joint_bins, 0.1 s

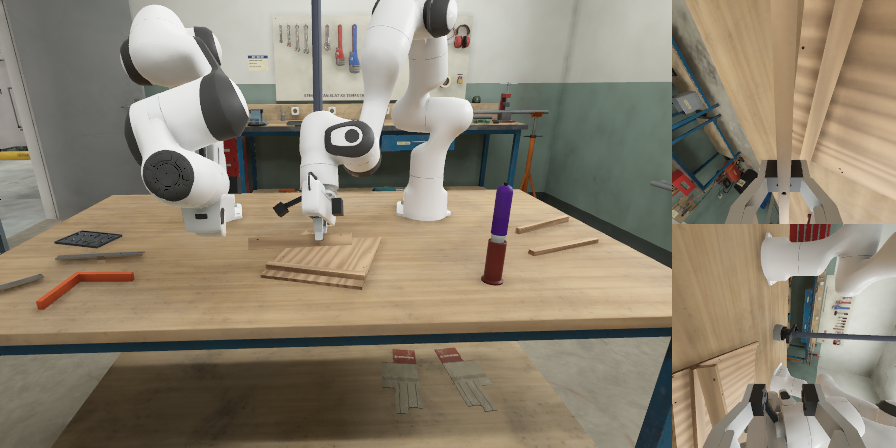R joints 2 47 15 75 10 129 -71, 533 -205 983, -95 0 -31, -31 -1 95, 31. L joints 31 24 5 127 -73 19 2, 515 3 865, 47 1 -88, -86 20 -46, 8. Camera 1343 5 1186, -94 4 -33, 4 100 0

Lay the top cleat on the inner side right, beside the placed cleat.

128 128 128 128 128 128 128 98 113 133 142 125 158 132 92 0
